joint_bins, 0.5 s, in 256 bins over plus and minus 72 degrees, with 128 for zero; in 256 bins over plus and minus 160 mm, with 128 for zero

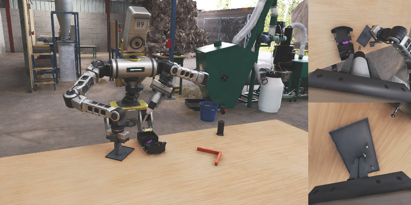R joints 59 40 -76 88 -114 83 -85, 468 -201 15, 0 0 -100, 75 67 0, 2. L joints 82 29 -70 102 -85 81 -126, 425 2 251, 0 -46 -89, -31 -84 44, 36. Torso joints 392. Base. Camera 1658 -474 643, -89 35 -28, 36 93 3

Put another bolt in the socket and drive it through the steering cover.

131 130 130 133 132 133 130 0 128 128 128 128 128 128 128 61 128 128 128 128
